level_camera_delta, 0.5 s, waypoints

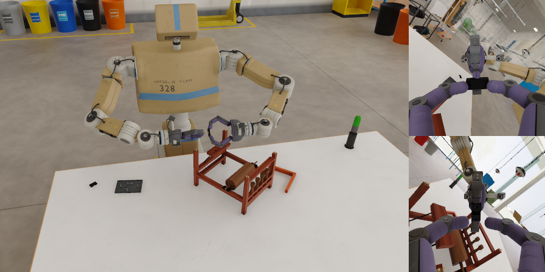R 3 736 1099, 98 1 20, 14 -71 -69, 21, tips 0 -19 130, 0 18 131. L 20 737 1104, -98 0 -17, -12 -71 70, 25, tips 0 22 130, 0 -20 130. Base. Camera 1006, 0 56 83, 100 -1 0

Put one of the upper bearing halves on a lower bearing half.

R399496486479497555499t500499500i500500500 L579538512527497444486t500490495i500517492
